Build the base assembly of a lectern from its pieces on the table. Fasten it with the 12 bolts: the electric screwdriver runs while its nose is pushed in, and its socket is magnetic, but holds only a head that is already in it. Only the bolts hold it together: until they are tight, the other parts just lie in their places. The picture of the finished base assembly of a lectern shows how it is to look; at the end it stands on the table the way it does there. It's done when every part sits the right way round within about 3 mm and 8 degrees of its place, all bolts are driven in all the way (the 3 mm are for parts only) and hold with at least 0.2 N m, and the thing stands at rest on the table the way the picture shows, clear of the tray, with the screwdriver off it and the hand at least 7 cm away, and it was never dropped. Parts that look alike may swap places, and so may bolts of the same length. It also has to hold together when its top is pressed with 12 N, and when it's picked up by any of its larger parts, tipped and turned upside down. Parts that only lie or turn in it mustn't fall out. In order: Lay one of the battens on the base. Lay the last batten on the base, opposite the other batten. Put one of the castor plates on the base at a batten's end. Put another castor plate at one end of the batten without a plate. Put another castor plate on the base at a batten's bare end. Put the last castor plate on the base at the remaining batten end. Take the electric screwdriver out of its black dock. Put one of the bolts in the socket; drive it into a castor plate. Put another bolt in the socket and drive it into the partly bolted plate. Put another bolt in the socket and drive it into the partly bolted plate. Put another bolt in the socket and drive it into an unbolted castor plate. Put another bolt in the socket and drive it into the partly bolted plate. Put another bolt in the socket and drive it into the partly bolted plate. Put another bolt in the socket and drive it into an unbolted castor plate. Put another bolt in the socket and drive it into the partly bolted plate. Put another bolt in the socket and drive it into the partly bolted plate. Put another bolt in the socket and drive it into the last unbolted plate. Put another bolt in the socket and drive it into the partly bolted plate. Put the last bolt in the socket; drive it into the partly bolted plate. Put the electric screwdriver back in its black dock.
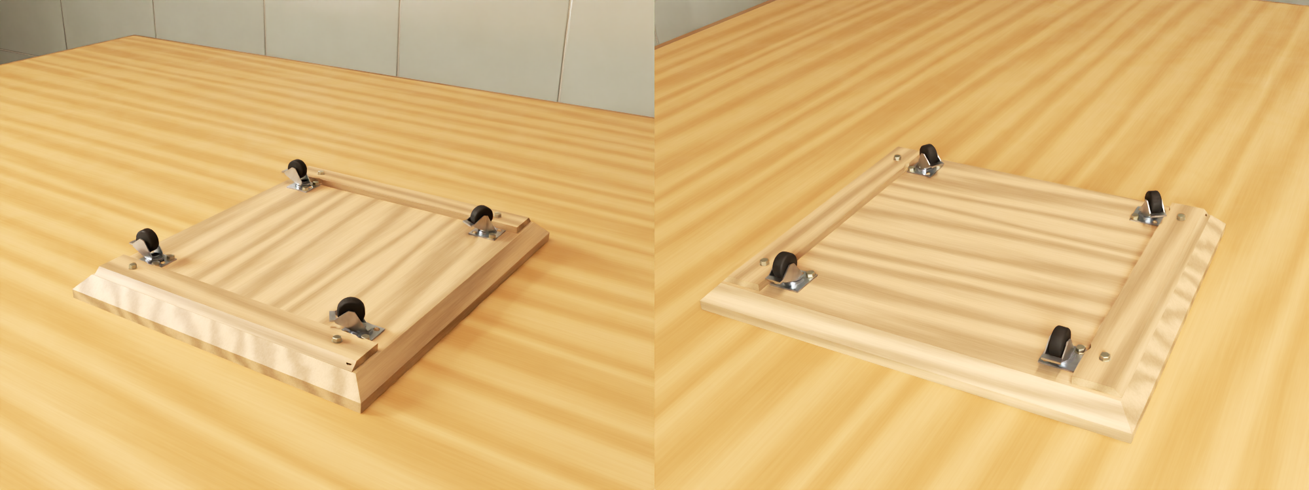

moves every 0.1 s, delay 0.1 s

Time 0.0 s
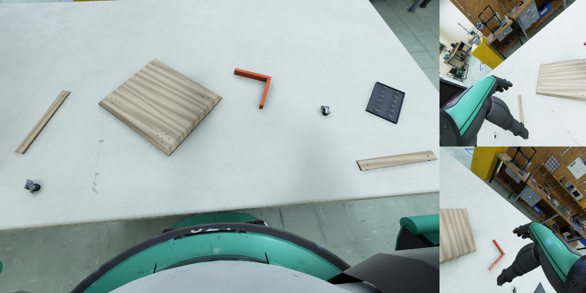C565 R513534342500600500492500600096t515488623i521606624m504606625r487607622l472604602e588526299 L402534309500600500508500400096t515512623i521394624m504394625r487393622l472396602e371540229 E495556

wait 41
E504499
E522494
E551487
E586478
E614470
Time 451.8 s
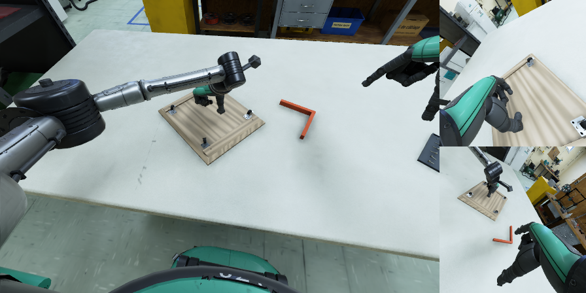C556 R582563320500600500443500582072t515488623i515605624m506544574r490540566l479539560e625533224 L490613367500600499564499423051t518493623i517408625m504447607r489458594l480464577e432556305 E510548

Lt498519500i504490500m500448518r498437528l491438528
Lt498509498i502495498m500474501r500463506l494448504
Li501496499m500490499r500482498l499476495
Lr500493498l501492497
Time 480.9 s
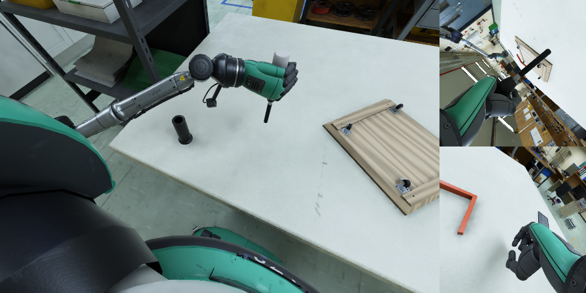C559 R700613245498600496595503531002t517535606i518560608m507544574r490540566l479539560e617539185 L537576345577513562440485579000t535437603i520463569m505464569r491469566l479470563e411575299 E527552

hold
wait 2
Lm500493487
Lr499492484
R499494501 L499494500l499491483e499494501
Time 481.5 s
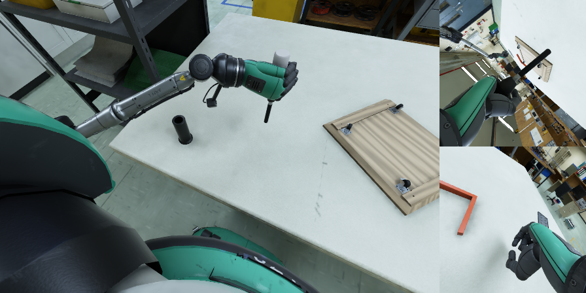C559 R700613245499600496595503531002t517535606i518560608m507544574r490540566l479539560e617539185 L537576345578513562440486579000t535437603i520463569m505464569r491469566l479470563e412575299 E527552

R500486502 L499486499e498484502
R500478501 L499478499e498474501
R499477500e496490499 L499477499e499470500
R499480499 L500480499e499472500
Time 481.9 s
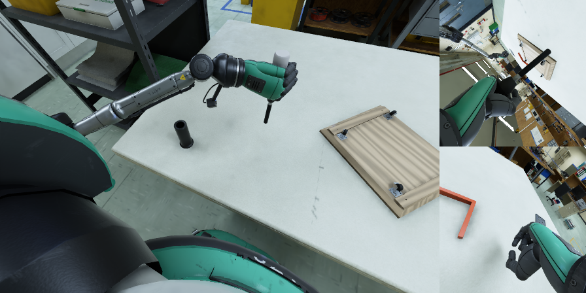C557 R701611249499600497595502531002t517535606i518560608m507544574r490540566l479539560e617541187 L538576347578513562440485579000t535437603i520463569m505464569r491469565l479470564e412573302 E527552

R499490497e495502500 L500488500e499479501
R501496500 L500496501
L500501501e498496502
hold
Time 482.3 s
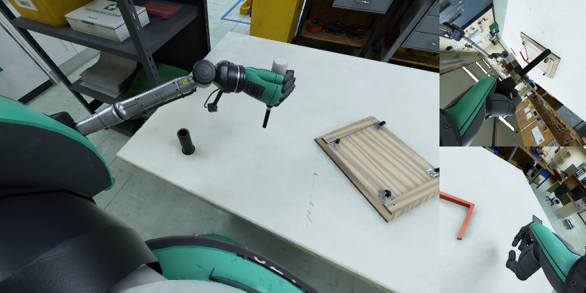C557 R702614249498600496595503531002t517535606i518560608m507544574r490540566l479539560e617547189 L539578349578514562440486579000t535437603i520463569m505464569r491469565l479470564e413573304 E527552

hold
hold
hold
hold
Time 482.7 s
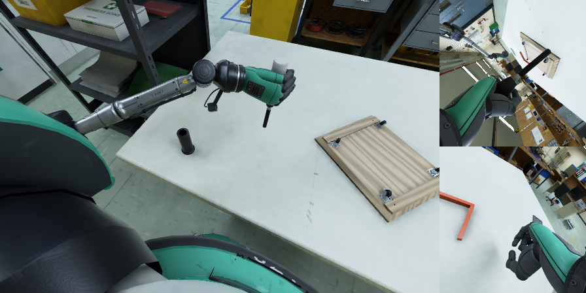C557 R702614249499600496595502531002t517535606i518560608m507544574r490540566l479539560e617547189 L539577349578513562440486579000t535437603i520463569m505464569r491469565l479470564e413572304 E527552

R500500500 Lr499491485l500491483 B500498500
B501492500
B502484500
B503477500
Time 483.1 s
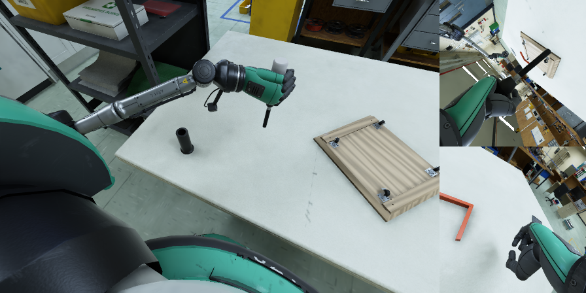C557 R703613249499600496595502531002t517535606i518560608m507544574r490540566l479539560e618547189 L540577349578513562440486579000t535437603i520463569m505464569r491469566l479470564e414572303 E527552

Ll499491483 B503471499
B504464499
Ll499491484 B505458500
B506453500
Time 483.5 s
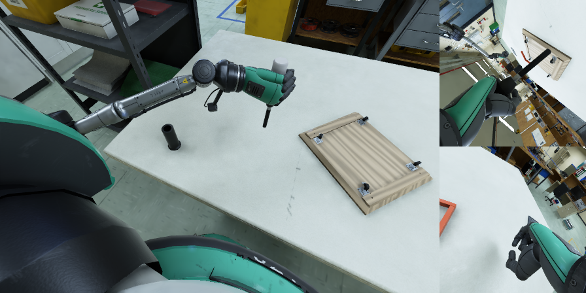C557 R702614249499600496595502531002t517535606i518560608m507544574r490540566l479539560e617547189 L539577349578513562440486579000t535437603i520463569m505464569r491469566l479470564e413572304 E527552

B506448499
B506444499
B507442499
B507440499
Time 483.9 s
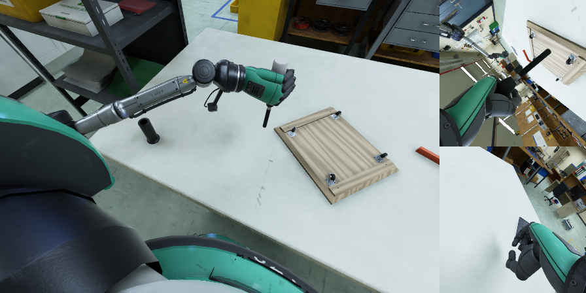C557 R702614249499600496595502531002t517535606i518560608m507544574r490540566l479539560e617547189 L539577349578513562440486579000t535437603i520463569m505464569r491469566l479470564e413572304 E527552

B507438499
B507438499
B507439499
B507441499
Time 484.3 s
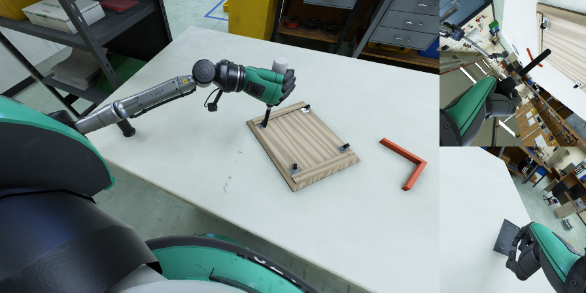C557 R702614249498600496595503531002t517535606i518560608m507544574r490540566l479539560e616547189 L539577349578513562440485579000t535437603i520463569m505464569r491469566l479470564e413572304 E527552

B507444499
Ll499491484 B506447499
B505451500
B505456500
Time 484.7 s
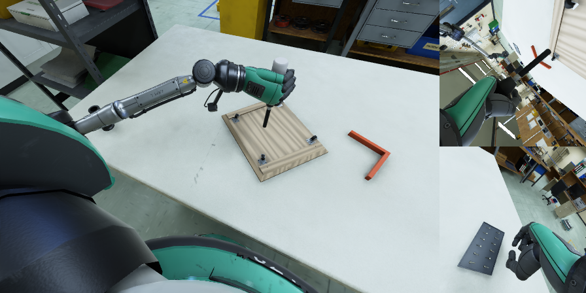C557 R702614249498600496595503531002t517535606i518560608m507544574r490540566l479539560e616547189 L539578349578514562440485579000t535437603i520463569m505464569r491469566l479470564e412572304 E527552

B505462499
B504469499
B503476500
Li500491487 B502483500
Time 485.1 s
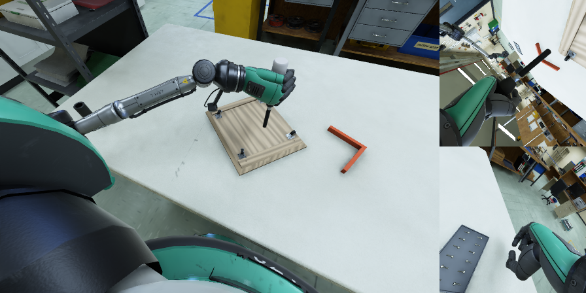C557 R702614249498600496595503531002t517535606i518560608m507544574r490540566l479539560e616547189 L539578349578514562440485579000t535437603i520463569m505464569r491469566l479470564e412572304 E527552

B501490500
hold
hold
hold
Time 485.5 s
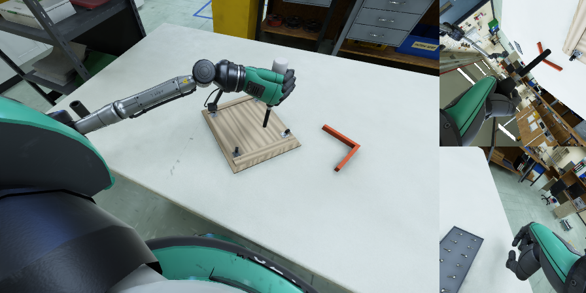C557 R702614249498600496595503531002t517535606i518560608m507544574r490540566l479539560e616547189 L539577349578513562440485579000t535437603i520463569m505464569r491469566l479470564e413572304 E527552

hold
hold
hold
hold
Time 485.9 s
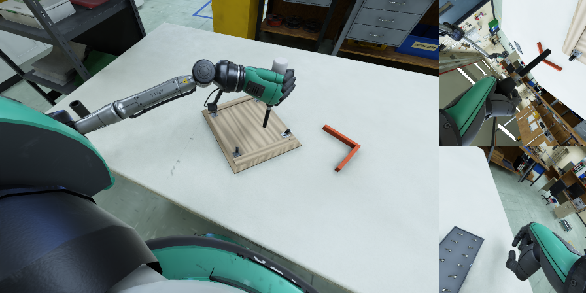C557 R702614249499600496595503531002t517535606i518560608m507544574r490540566l479539560e616547189 L539577349578513562440485579000t535437603i520463569m505464569r491469566l479470564e413572304 E527552

Li501491487
hold
hold
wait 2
E486500
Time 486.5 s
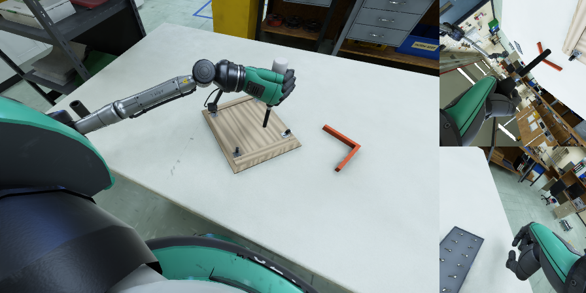C557 R702614249499600496595503531002t517535606i518560608m507544574r490540566l479539560e617547189 L539577349578513562440486579000t535437603i520463569m505464569r491469566l479470564e413572304 E527552

E458500
E427500
E408500
E411500
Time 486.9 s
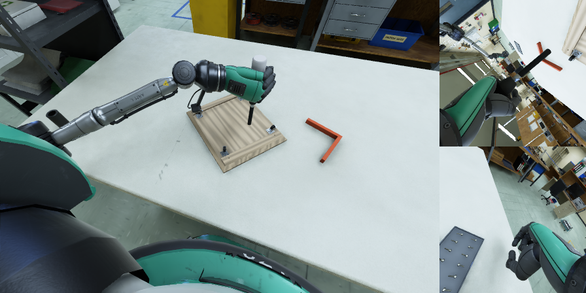C557 R695614288499600496588502548002t517535606i518560608m507544574r490540566l479539560e622546212 L516577354565513575426486566000t535437603i520463569m505464569r491469566l479470564e400572286 E516552

E436500
hold
hold
hold
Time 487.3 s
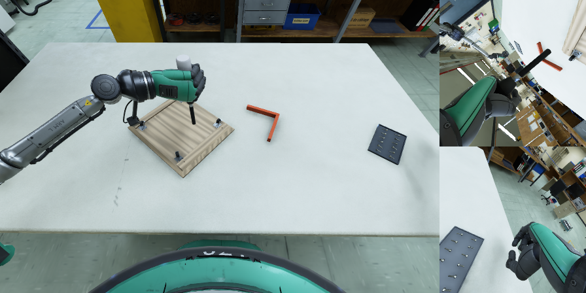C557 R673614338500600496572502570002t517535606i518560608m507544574r490540566l479539560e623546246 L483577355542513590411486544000t535437603i520463569m505464569r491469566l479470564e389572258 E501552

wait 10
Ll498491485
hold
hold
Ll499491484
hold
hold
hold
hold
Ll499491484
hold
hold
hold
hold
hold
hold
hold
hold
Ll499491483
hold
hold
R500500500
R499511503501500500500
R498527508502500500500
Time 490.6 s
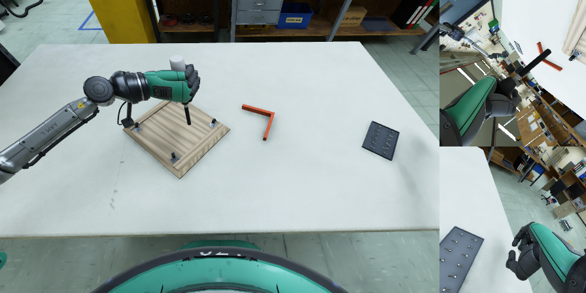C557 R672614340500600496571502570002t517535606i518560608m507544574r490540566l479539560e622548248 L482577355542513590411486543000t535437603i520463569m505464569r491469566l479470564e389572258 E500552

R498537511502500500500
R498538513503500500500
R499526509
R499510503
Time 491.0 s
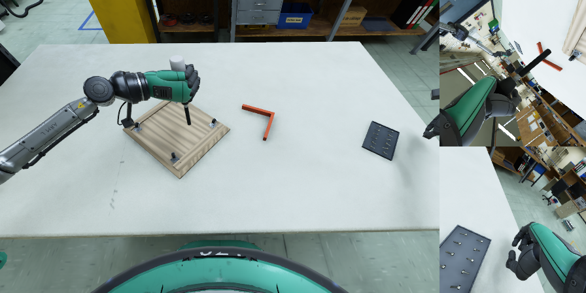C557 R670629344500600499571501570002t517535606i518560608m507544574r490540566l479539560e617556255 L482577355542514590411486543000t535437603i520463569m505464569r491469566l479470564e389572257 E500552

hold
hold
hold
hold
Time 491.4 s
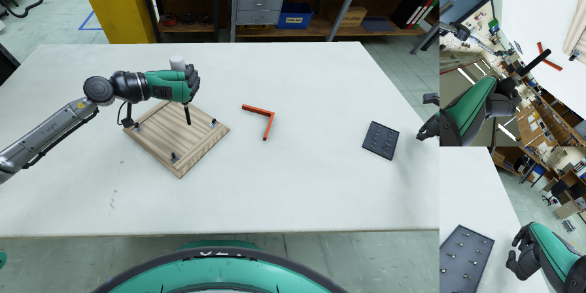C557 R671630345500600500571500570002t517535606i518560608m507544574r490540566l479539560e617557255 L482577355542513590411486543000t535437603i520463569m505464569r491469566l479470564e389572258 E500552

hold
R500500500
hold
hold
Lr500491485
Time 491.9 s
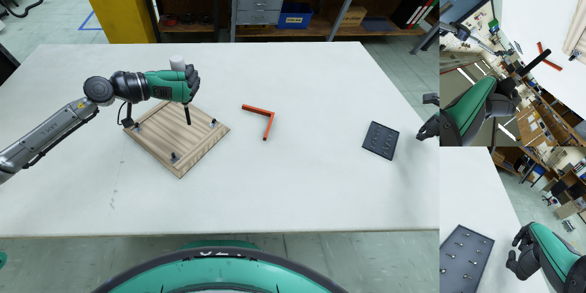C557 R671630345500600500571500570002t517535606i518560608m507544574r490540566l479539560e617557255 L482577355542513590411486543000t535437603i520463569m505464569r491469566l479470564e389572258 E500552

hold
hold
hold
hold
Lr499491485
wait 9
Ll499491482
Lr498491485
hold
hold
hold
Lr499491485
hold
hold
hold
Ll499491483
hold
Li501491488
hold
hold
hold
hold
Lr500491485
hold
hold
hold
Lr499491485
Ll500491483
hold
hold
Ll499491483
hold
hold
R494500497500503500500
R477502492501510498500e508498479
R461505487503516497500
